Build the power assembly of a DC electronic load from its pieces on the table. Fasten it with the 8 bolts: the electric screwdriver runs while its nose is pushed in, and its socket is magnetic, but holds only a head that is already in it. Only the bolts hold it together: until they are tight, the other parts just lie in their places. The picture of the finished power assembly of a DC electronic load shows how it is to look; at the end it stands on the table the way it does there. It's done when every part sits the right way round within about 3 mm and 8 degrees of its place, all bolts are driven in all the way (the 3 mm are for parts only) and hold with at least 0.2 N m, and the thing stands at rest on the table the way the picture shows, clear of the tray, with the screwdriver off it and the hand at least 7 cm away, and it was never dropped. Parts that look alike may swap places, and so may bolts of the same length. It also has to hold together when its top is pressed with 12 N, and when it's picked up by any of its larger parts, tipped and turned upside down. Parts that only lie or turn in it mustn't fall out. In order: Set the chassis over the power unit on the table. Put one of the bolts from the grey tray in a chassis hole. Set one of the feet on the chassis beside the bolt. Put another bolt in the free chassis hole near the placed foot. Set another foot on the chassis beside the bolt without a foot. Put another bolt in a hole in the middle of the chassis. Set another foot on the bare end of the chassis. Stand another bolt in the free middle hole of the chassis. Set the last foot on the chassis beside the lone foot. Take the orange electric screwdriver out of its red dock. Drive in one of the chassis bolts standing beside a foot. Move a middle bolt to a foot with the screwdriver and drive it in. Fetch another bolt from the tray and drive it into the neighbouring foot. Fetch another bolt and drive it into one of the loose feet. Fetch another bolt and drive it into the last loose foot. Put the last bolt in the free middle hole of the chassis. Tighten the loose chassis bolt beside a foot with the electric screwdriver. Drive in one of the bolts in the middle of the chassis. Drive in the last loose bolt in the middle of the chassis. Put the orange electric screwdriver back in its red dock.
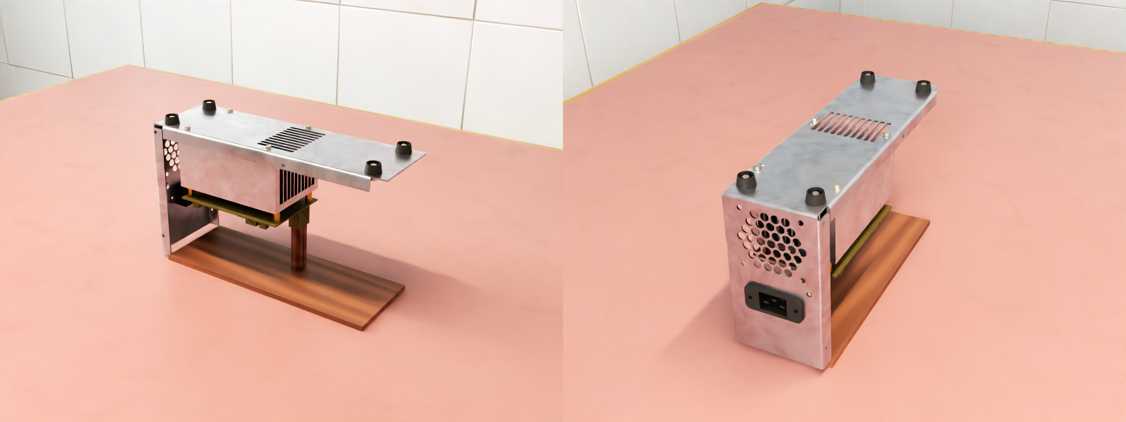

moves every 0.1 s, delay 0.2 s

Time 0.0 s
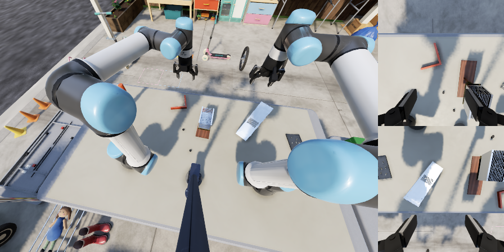C560 R597620384500600500401500517085 L496637414500600499599500483085

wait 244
R501500500500501500460
R503500500501503500460
R505500500503505501460
R508500499504508502476
R511500499504511502500
R514500499506514503500
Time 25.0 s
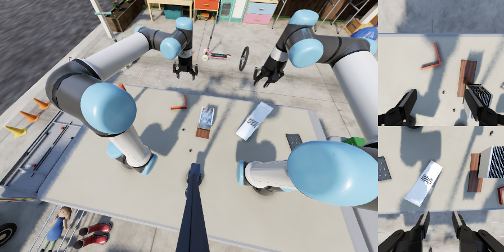C560 R598620384499600502403499523046 L496637414500600499599500483085

R517500498507515504500
R519500498507516505500
R519500498507517505500
R518500498507517505500
R517500498506517506500
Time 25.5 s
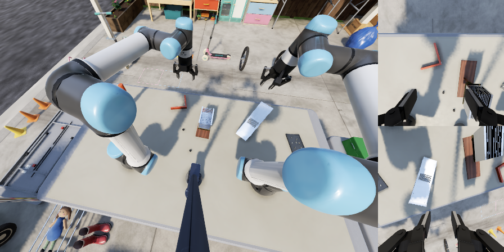C560 R608620383494599516415487550040 L496637414500600499599500483085

R518501498506517507500
R518502498506516507500
R518504498506516507500
R518506498506516507500
R518508497506517508500
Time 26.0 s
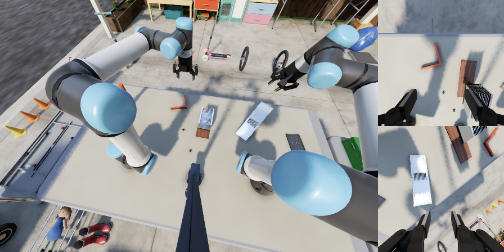C560 R617621382489595528434472570040 L496637414500600499599500483085

R518510497505516509500
R518513498505516509500
R518517499505515510500
R518520498505515510500
R519523498505515510500
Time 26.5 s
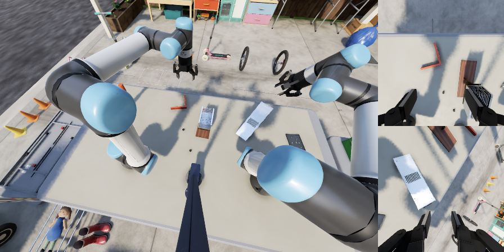C560 R627627381484590541464456582040 L496637414500600499599500483085

R519527498505515511500
R519531498504514511500
R518534498504514512500
R518536497504514512500
R519538497504514513500
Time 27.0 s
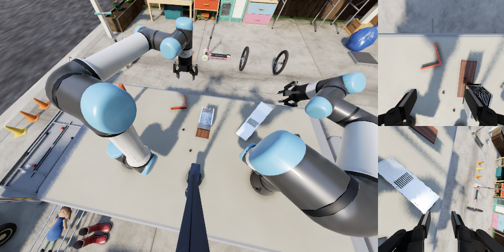C560 R637641380479582553498445584040 L496637414500600499599500483085

R519536498504514513500
R519536498504513513500
R518535498504513513500
R518535498504512514500
R518535498503511513500
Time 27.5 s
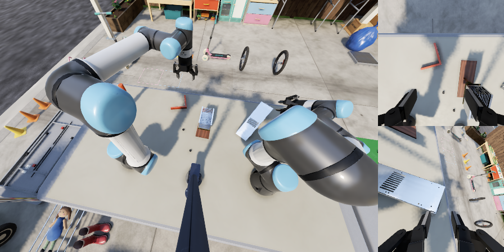C560 R647661379475572564532444576040 L496637414500600499599500483085

R515532499503510512500
R511528503503509510500
R505525509502506507500
R499521514501503504500
R496515513
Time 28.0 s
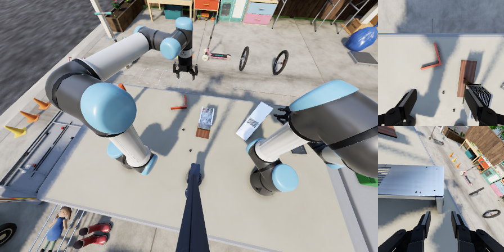C560 R655679380472563573559451564040 L496637414500600499599500483085

R496508509
R498503504
R500501501
hold
hold
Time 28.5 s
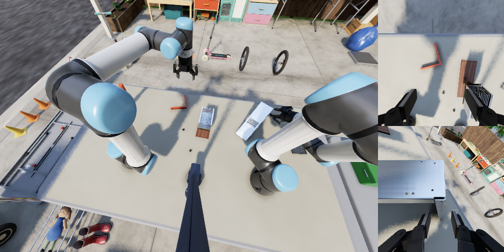C560 R653684384472562573560451564040 L496637414500600499599500483085

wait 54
R499501502500500500496
R498504505
R497507508500500500489
R495511512
R494513515500500500500
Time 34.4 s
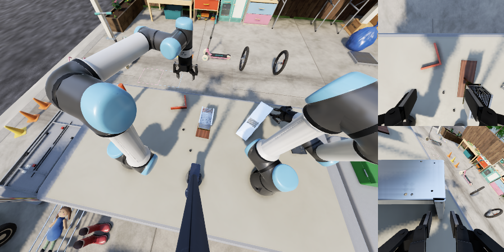C560 R653685386472562573560451564030 L496637414500600499599500483085

R495513515
R496511513
R496509510
R497506507
R499503504
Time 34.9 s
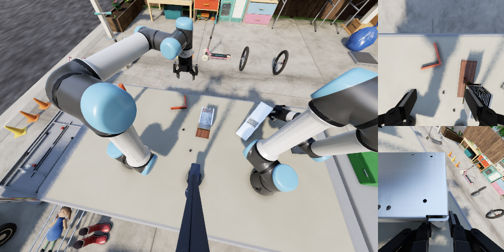C560 R650691392472562573560452564029 L496637414500600499599500483085

hold
hold
hold
hold
hold
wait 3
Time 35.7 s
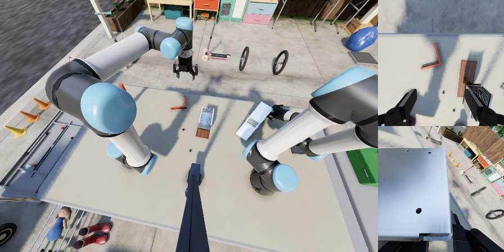C560 R649692394472562573560451564029 L496637414500600499599500483085

R499500501
R499501502
R499502502
R499502502
R499502502
R500502502
R500502502
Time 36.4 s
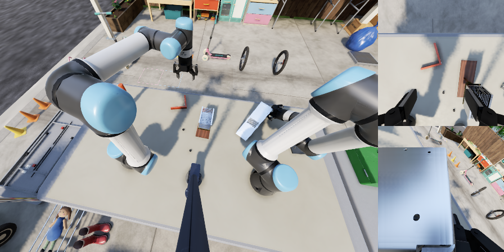C560 R649693395472562573560451564029 L496637414500600499599500483085

R499502503
hold
R500500500
hold
hold
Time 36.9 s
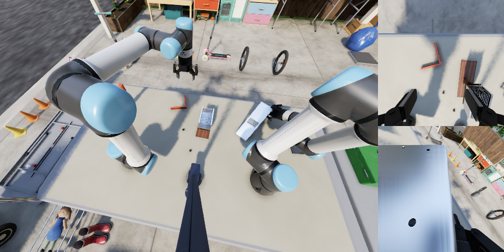C560 R649694396472562573560451564029 L496637414500600499599500483085

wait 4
R500499500
R500499499
hold
hold
hold
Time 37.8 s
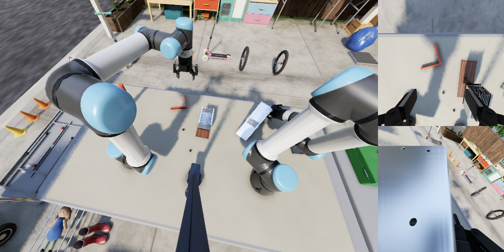C560 R649693396472562573560451564029 L496637414500600499599500483085

hold
hold
hold
hold
hold
R500500500500500500471
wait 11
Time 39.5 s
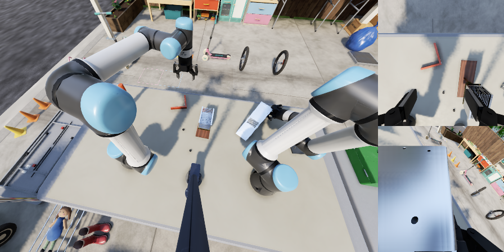C560 R649693396472562573560451564020 L496637414500600499599500483085

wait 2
R500500500499500501500
R500499500498500501500
R500497500497500503500
R500494500496500505500
R500492499495500506500
R500489499492500507500
R501488500491500509500
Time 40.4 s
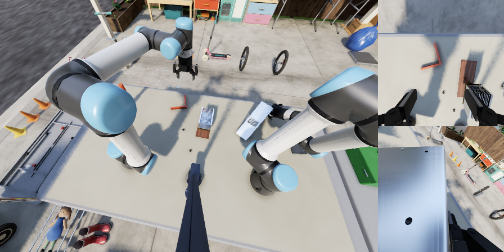C560 R649692396470564571561456566020 L496637414500600499599500483085

R501487501489500510500
R501487501488500511500
R501485501488500511500
R501486501489500511500
R501488501490500510500
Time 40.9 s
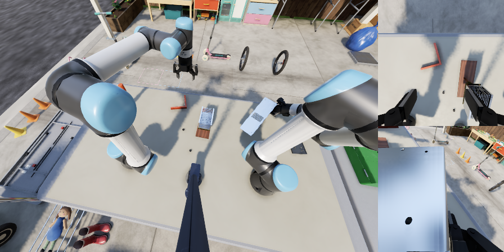C560 R649687396459570559566478572020 L496637414500600499599500483085

R501490500491500509500
R501491500492500508500
R501493500494500506500
R501495500496500505500
R500496500497500504500
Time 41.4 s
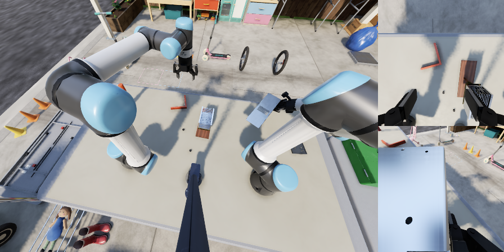C560 R649681396449571548568500574020 L496637414500600499599500483085

hold
R500498500499500502500
R501499500499500502500
hold
hold
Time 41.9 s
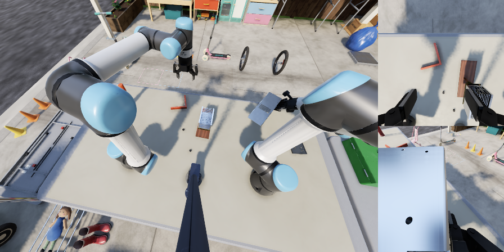C560 R650680396446571546568504573020 L496637414500600499599500483085

hold
R500498500499500502500
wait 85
L499499501
L495497504
L490495509
L484492514
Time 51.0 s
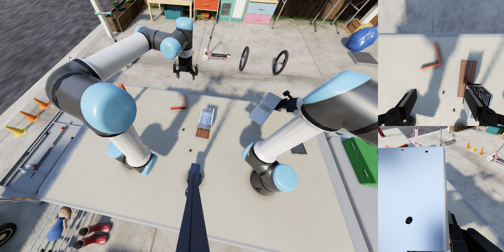C560 R650680396446571545568505573020 L496637414500600499599500483085

L479490518
L474487522
L472486525
L471485525
L473487523
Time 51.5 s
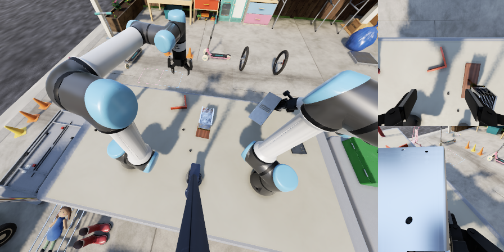C560 R650680396446571545568505573020 L485631423500600500599500483085

L478489519
L483492515
L488493510
L492496506
L496498503
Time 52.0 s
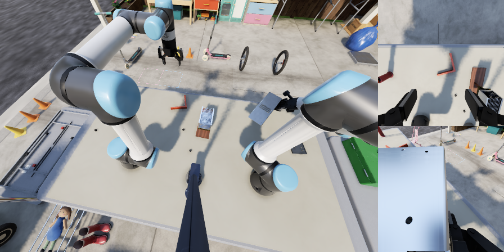C560 R650680396446571545568505573020 L473625433500600499599499483085

hold
hold
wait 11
R499498499
R498495499499499502500
R496490498499497502500
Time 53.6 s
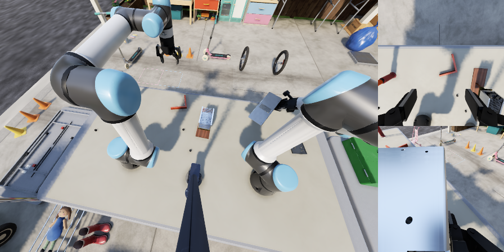C560 R649680396446571545568505573020 L471624435500600499599500483085

R494486497500495502500
R492482496501494503500
R490478496501492504500
R488474495500490504500
R484469494500487503500
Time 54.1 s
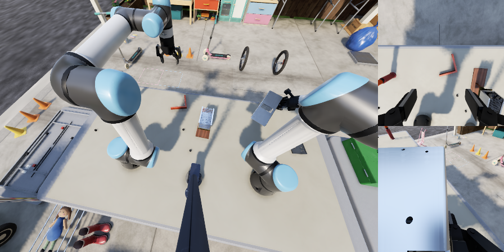C560 R646673395440569541560504580020 L471624435500600499599500483085

R481465494500485503500
R478462494499484503500
R476463494499483503500
R477467494499483503500
R478472493498483502500
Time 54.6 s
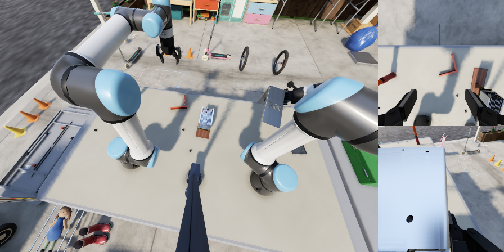C560 R635655391429567524536504593020 L471624435500600499599500483085

R478476493498482502500
R478480493499483502500
R477484493498483502500
R477487493498482501500
R477490493498482501500
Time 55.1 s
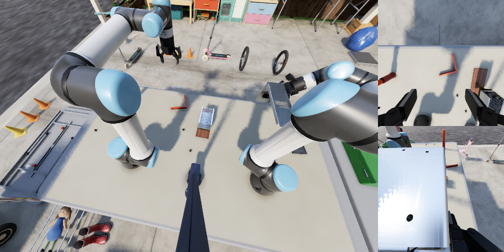C560 R623643387425566501504504600020 L471624435500600499599500483085

R477492492498483501500
R477494492498483501500
R477496493498483501500
R476498493498483500500
R476499494499484500500
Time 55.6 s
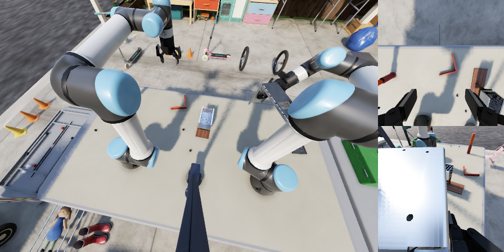C560 R612640384428566478474504597020 L471624435500600499599500483085

R475499494499484500500
R476498493498483500500
R475498492498483500500
R475499493498483500500
R474498492499483500500
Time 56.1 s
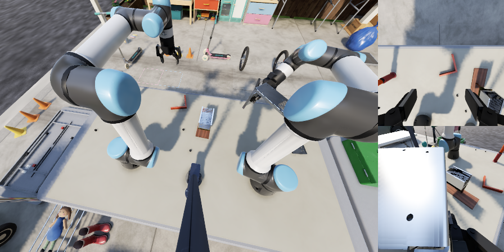C560 R598639380438566457445503583020 L471624435500600499599500483085

R474499492499484499500
R474499493498484499500
R475500493498484498500
R474499493498484499500
R474498493499484499500
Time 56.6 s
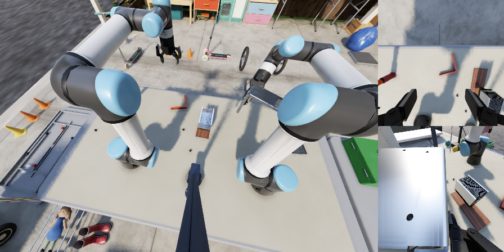C560 R584639376455566439421503562020 L471624435500600499599500483085

R474498492499483499500
R474498491499484499500
R474498492498484498500
R474498492499484498500
R473499491499483499500
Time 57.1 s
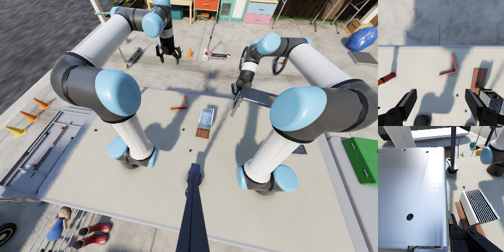C560 R570639371477566428406503534020 L471624435500600499599500483085

R474500490499484499500
R473499491499484499500
R473499491500484498500
R473499490500484498500
R473499489499484499500
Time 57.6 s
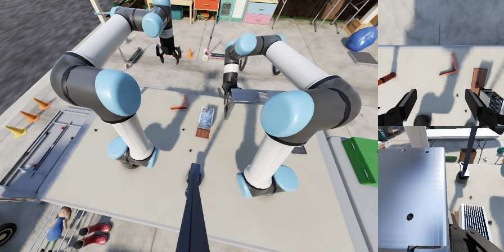C560 R555639366501566425400504502020 L471624435500600499599500483085

R473498489499483499500
R473498489500483499500
R474499489500484499500
R474499489500484499500
R474500489500484498500
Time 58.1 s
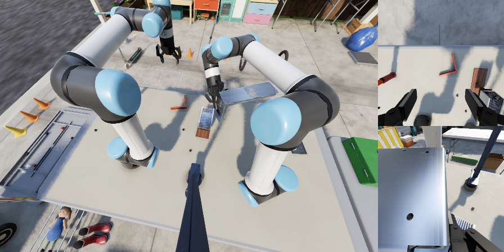C560 R541639360525566429405503469020 L471624435500600499599500483085

R473500488500484498500
R473502488500484499500
R474504488500483499500
R474506488500483499500
R474508488501484499500 L502500499
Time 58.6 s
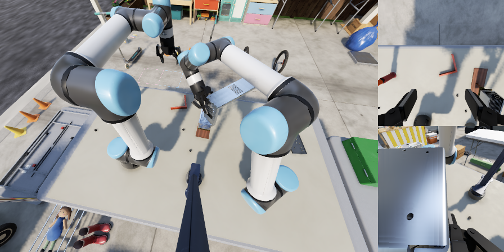C560 R526640354546566440419503441020 L471624435500600499599500483085

R474512487501484499500 L506500495
R475517487501484499500 L512501491
R475522488501484499500 L519502487
R476527489501484499500 L526504483500501500500
R477532489501484499500 L534505477
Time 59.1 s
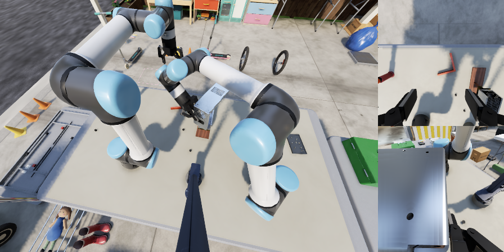C560 R511649346564566459445502417020 L476625431500600499599500483085

R480535489502486499500 L539506473
R483535491502489500500 L543505470
R487530494502492501500 L543505471500501500500
R490525496502493500500 L545505471
R492519496502495500500 L545506472500501499500
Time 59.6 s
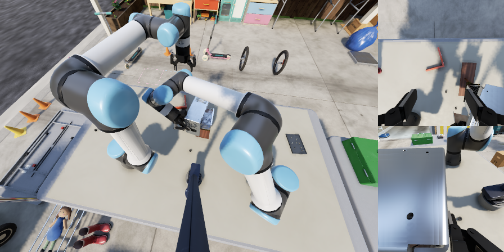C560 R502666341571566475465502406020 L495627418499600499598501482085

R494514497502496500500 L547506470
R497509498 L545507469
L545507469500501499500
R499500500 L545507470
L544505471
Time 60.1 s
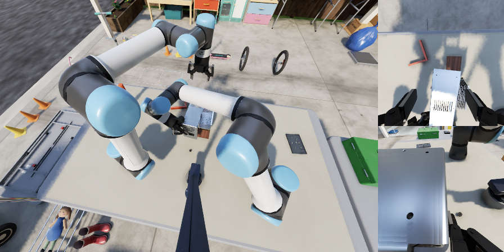C560 R499675339572566481473502404020 L520631402499600500598501481085

R500499500502499499500 L544506471499501499500
L543505471
R500498500503500499500 L537507475500501500500
L527513482
L515518491
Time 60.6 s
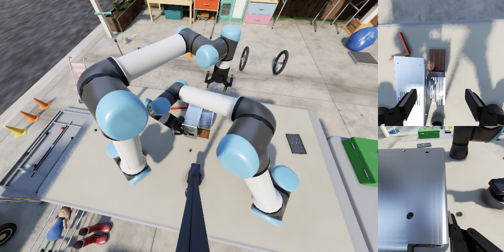C560 R499675339572567482474503404020 L543634387499600500598501479085

L506518497
L501513500
L499507501
hold
hold
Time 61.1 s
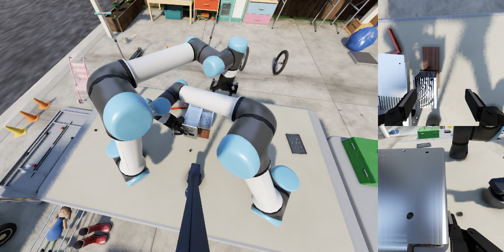C560 R499675339572567482473504404020 L549642383499600500598501479085

L500500500
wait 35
R500499500502499499500
R503501500
R506503499
R510505498502499500500
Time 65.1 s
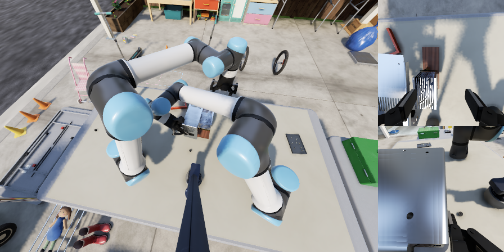C560 R499675339572567483474504404020 L549642383499600500598501479085

R513507497502498500500
R517509496502498500500
R520510496502497501500
R522509495
R521507495502498501500
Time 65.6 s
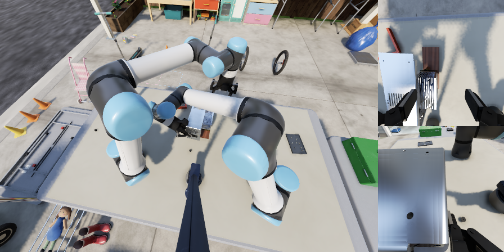C560 R505679338572568485476504403020 L549642383499600500598501479085

R520504497502499501500
R517500499503499501500
R513499500
R508498499502500500500
R504498500
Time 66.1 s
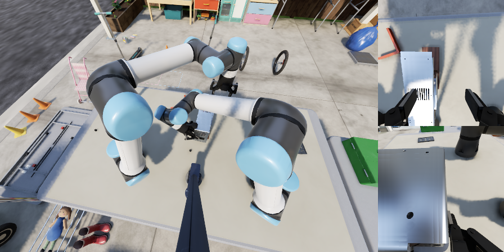C560 R516683336570571487479504402020 L549642383499600500598500479085

hold
R500499500
hold
hold
hold
hold
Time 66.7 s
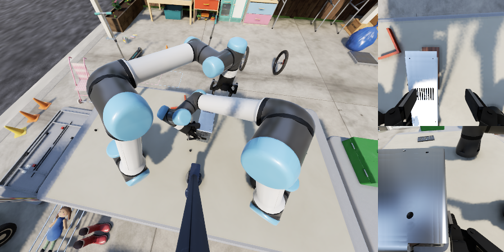C560 R519683336569571488479504402020 L549642383499600500598501479085

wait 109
R500499501
R500501502501500498500
R500503504501500497500
R500504503501500497500
R500504502
R500504501
R500503500
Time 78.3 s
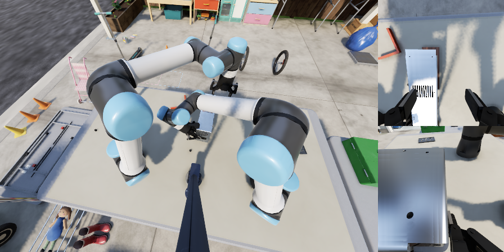C560 R519685337571569487479504402020 L549642383499600500598501479085

R501503499
R501503499
R500503500
R499503501
R499503500
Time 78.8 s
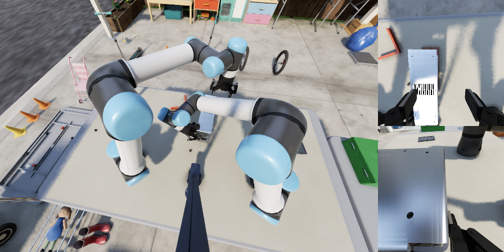C560 R519687337571569487479504402020 L549642383499600500598501479085

R500502500
R500502500
R499502500
R499501500
R500498500
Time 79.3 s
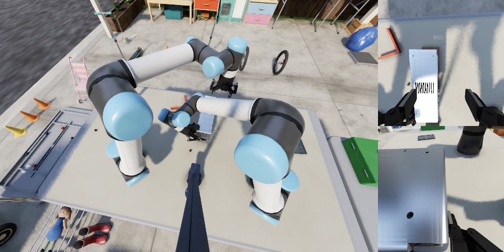C560 R519690337571569488479504402020 L549642383499600500598501479085

hold
R500498500501500499500
hold
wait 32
R500500500500500500514
R500500500500500500510
